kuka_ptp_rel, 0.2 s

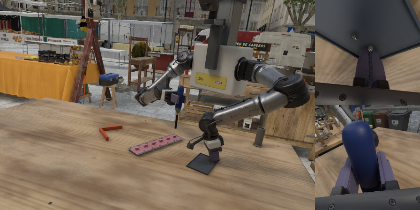R joints 34 30 -54 126 -120 24 -11, 411 46 236, 26 96 2, 96 -26 2, 31. L joints 89 45 -124 111 84 -74 -154, 404 270 20, -23 21 -95, -66 -75 -1, 3. Torso joints 289. Base. Camera 1240 689 501, -69 -66 -28, -71 70 9

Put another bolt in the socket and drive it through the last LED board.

R: PTP_REL {A1 2.60, A2 1.93, A3 -0.78, A4 -1.37, A5 4.88, A6 -1.82, A7 -2.09}
R: GRIP(0.2)
L: PTP_REL {A1 1.16, A2 2.30, A3 0.67, A4 3.11, A5 -2.92, A6 1.59, A7 2.46}
L: GRIP(5.4)
SET_torso({t1 5.6})
